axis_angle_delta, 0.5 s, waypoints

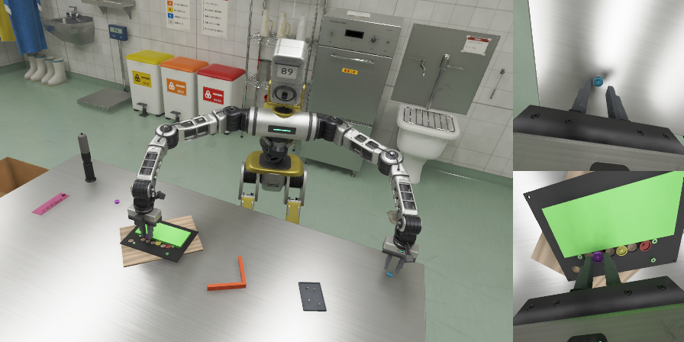R 503 -475 44, 0 0 -100, 26 97 0, 19. L 541 443 42, -1 1 -100, -32 -95 0, 29. Base. Camera 1471 -89 986, -85 0 -53, -6 99 9

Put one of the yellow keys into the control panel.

right position: 0.4 0.2 -1.2; gripper: 0.9
left position: 0.0 0.0 0.0
base: 0.0 0.0 0.0
